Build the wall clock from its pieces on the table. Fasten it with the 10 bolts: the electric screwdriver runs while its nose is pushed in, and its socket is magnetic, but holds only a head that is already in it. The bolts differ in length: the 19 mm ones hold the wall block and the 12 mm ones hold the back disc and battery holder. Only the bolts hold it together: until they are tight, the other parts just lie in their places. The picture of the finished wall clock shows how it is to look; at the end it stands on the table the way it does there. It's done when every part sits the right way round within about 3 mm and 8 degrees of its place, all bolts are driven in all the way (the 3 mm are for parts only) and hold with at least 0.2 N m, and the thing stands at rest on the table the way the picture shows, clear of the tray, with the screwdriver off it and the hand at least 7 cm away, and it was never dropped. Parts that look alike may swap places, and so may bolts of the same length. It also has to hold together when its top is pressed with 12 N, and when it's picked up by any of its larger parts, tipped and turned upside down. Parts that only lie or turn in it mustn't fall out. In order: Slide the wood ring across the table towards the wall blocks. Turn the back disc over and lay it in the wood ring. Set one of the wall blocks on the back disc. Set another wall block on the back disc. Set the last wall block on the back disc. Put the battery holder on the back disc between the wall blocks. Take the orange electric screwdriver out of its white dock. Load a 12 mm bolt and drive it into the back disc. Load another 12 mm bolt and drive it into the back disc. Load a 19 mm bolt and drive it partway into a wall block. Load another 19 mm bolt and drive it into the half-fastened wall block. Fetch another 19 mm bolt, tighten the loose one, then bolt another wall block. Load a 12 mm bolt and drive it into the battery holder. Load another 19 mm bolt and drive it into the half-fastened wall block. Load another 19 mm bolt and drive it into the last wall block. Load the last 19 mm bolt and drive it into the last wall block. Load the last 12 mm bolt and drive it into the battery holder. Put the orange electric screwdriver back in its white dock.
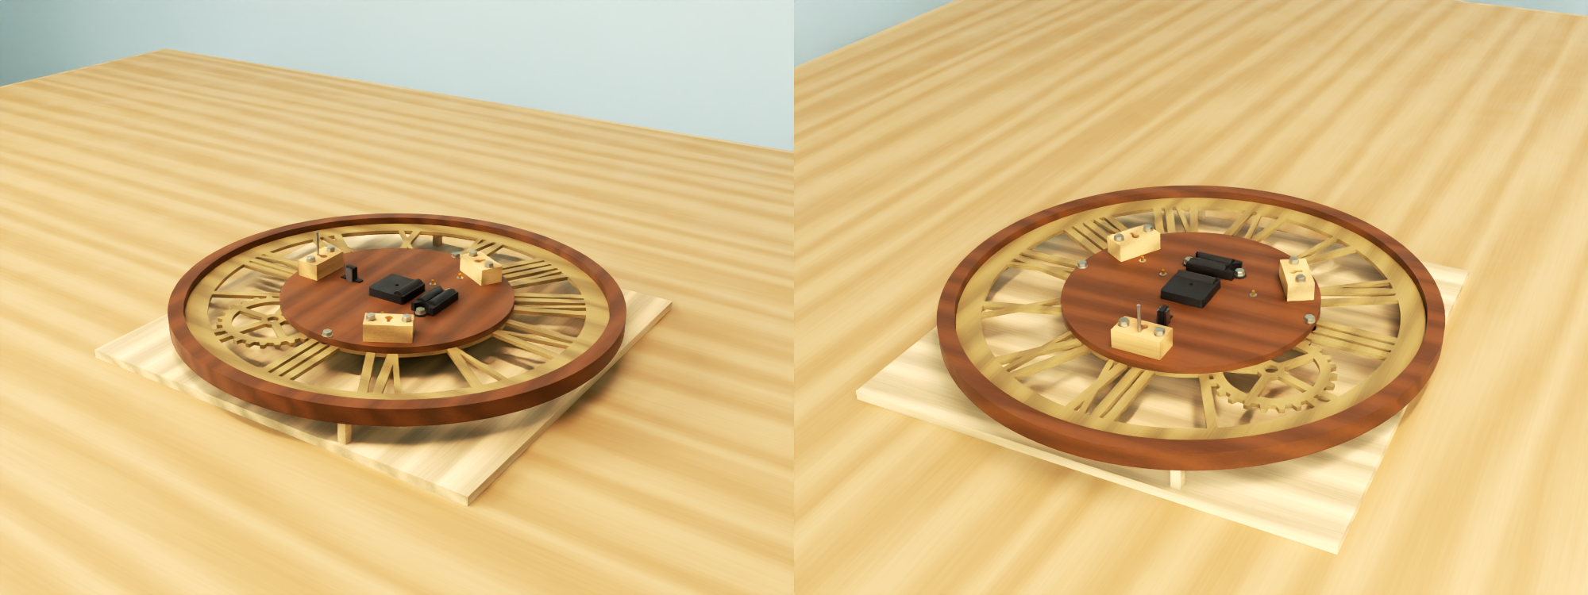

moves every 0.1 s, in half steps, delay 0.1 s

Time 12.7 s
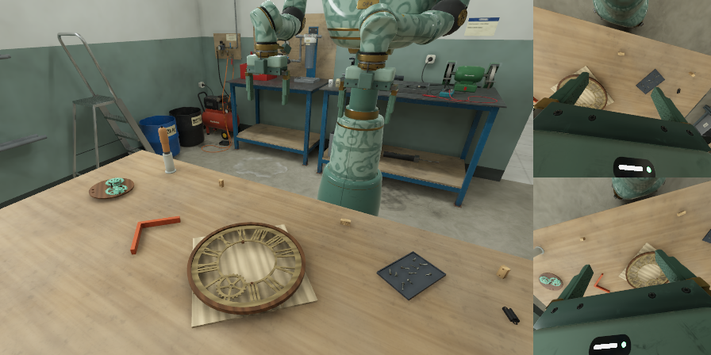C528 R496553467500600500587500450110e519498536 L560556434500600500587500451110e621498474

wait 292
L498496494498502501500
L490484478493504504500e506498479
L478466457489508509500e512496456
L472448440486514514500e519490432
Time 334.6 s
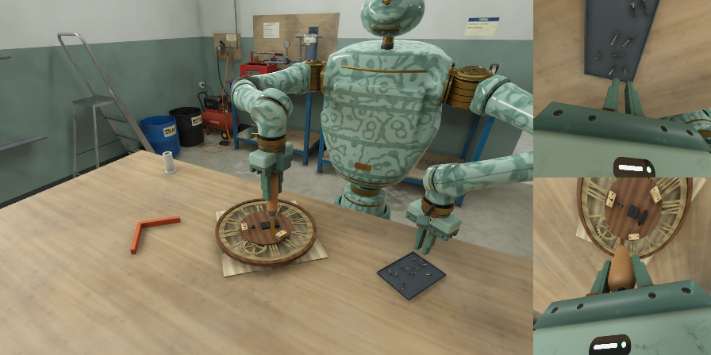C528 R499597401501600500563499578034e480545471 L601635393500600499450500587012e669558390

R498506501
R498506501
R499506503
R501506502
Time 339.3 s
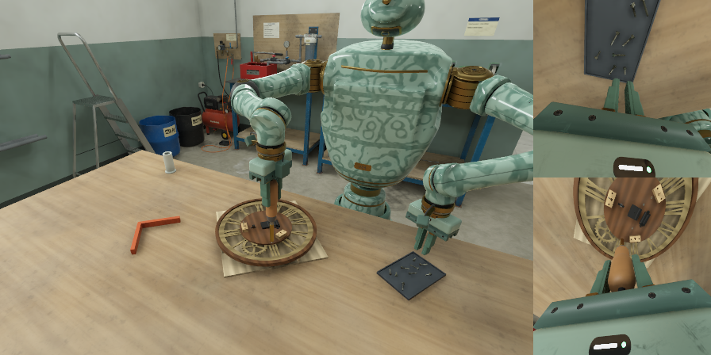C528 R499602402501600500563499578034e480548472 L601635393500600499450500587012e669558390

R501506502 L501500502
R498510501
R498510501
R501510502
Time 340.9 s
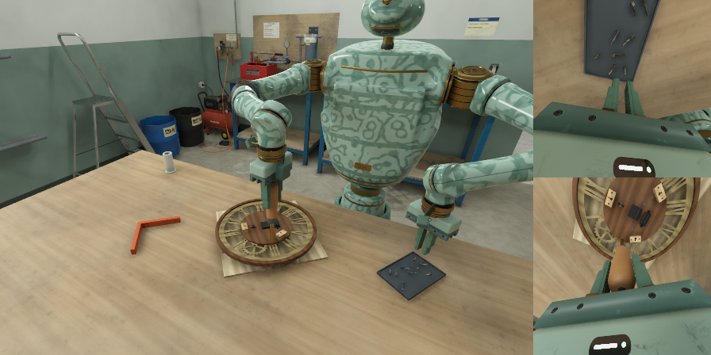C528 R499603402501600500563500578034e480549471 L601636393500600499450500587012e669558390

hold
hold
hold
hold
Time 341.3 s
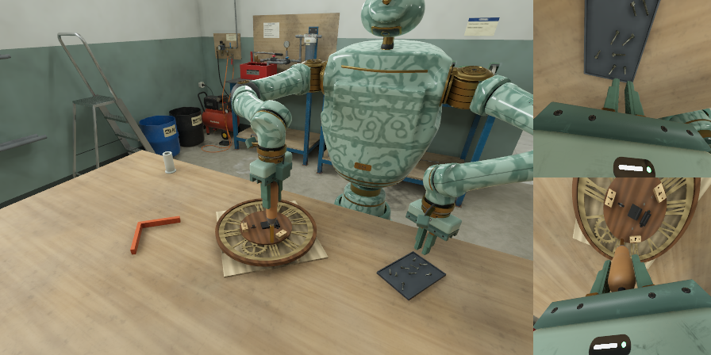C528 R499603402501600500563500578034e480549471 L601636393500600499450500587012e669558390

hold
hold
hold
hold
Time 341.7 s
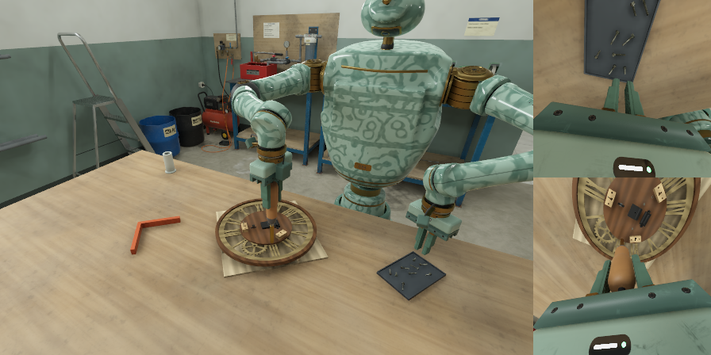C528 R499603402501600500563500578034e480549471 L601636393500600499450500587012e669558390

hold
hold
hold
hold
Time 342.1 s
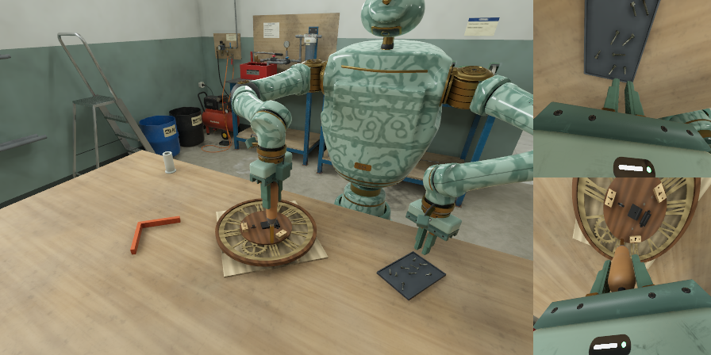C528 R499603402501600500563500578034e480549471 L601636393500600499450500587012e669558390

hold
hold
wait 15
L497504499
L496510498
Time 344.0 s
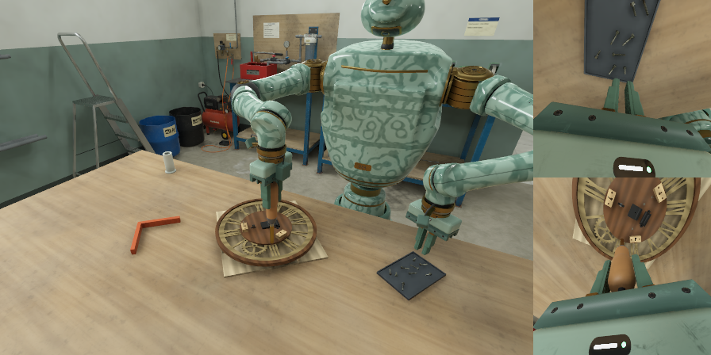C528 R499603402501600500563500578034e480549472 L601636393500600499450500587012e669558390

L493518497
L492522498
L493522500
L496518501
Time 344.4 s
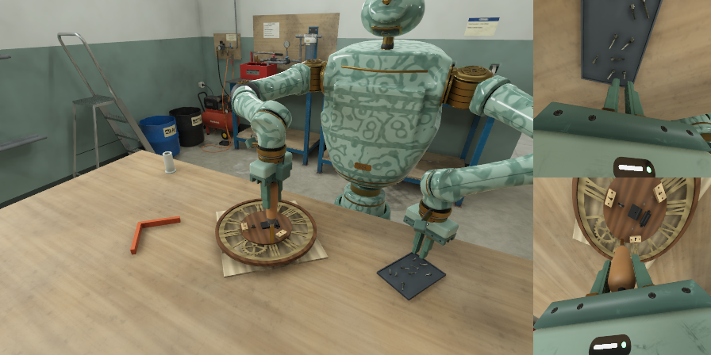C528 R499603402501600500563500578034e480549472 L600639392500600500450500587012e667560389

L498512501
L500508500
L502504499
hold
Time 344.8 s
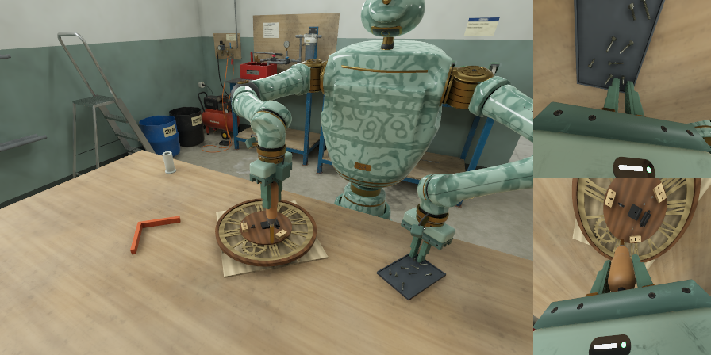C528 R499603402501600500563500578034e480549471 L599642392500600500450500586012e666562389

hold
L500500500500500500488
hold
hold
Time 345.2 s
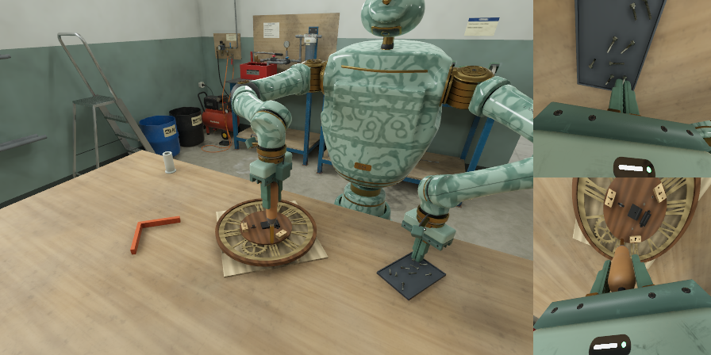C528 R499603402501600500563500578034e480549472 L599642392500600500450500587002e667562389

hold
hold
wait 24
R499508503
hold
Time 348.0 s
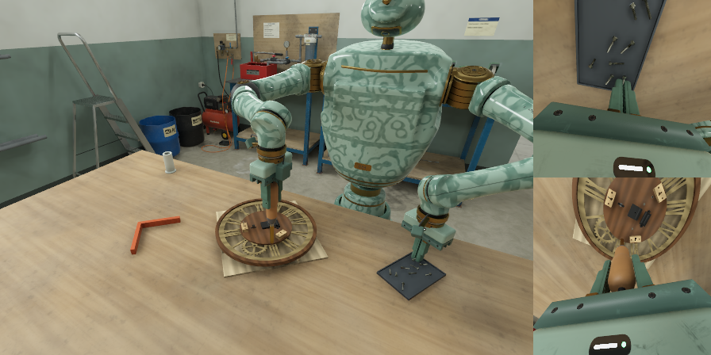C528 R499603402501600500563500578034e480549472 L599642392500600499450500587002e667562389

hold
R500506500
hold
hold
